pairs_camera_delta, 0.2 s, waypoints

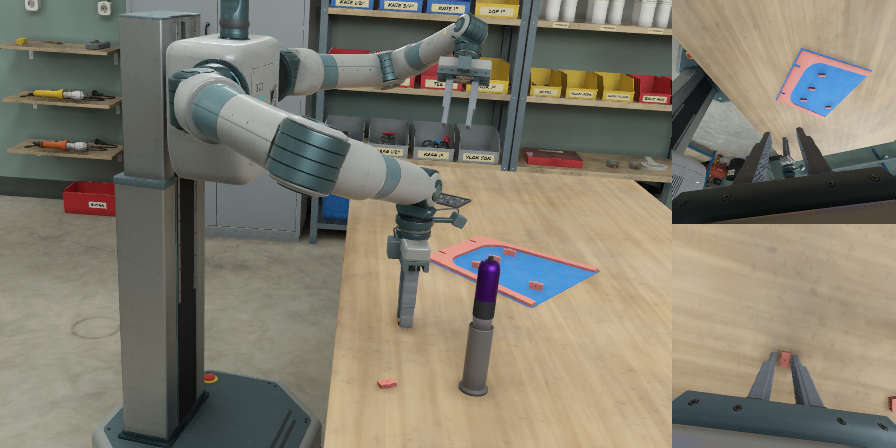R 132 177 1403, -6 94 32, 4 33 -94, 27. L 292 -247 1780, -18 94 -30, 97 13 -20, 46. Base. Camera 632, 6 -94 -33

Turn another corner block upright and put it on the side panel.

R: position x=+1 y=+0 z=+0 grip=-27 | L: rotation rx=+0.0 ry=+0.1 rz=+0.0 | base forward=+0 left=+0 turn_left=+0.0
